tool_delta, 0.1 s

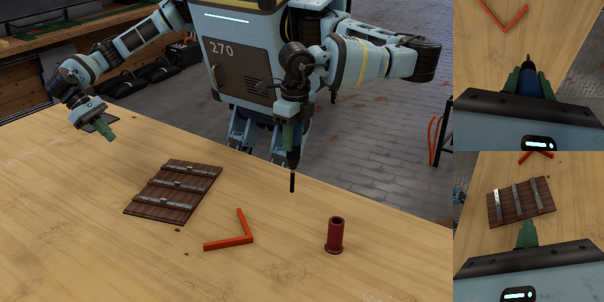R -361 658 1248, 64 71 -29, -41 -1 -91, 0. L 145 571 1031, 0 100 1, 64 -1 77, 35. Base. Camera 836, -2 50 87, 100 3 0

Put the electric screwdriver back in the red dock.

R500500500 L452499493500499500465
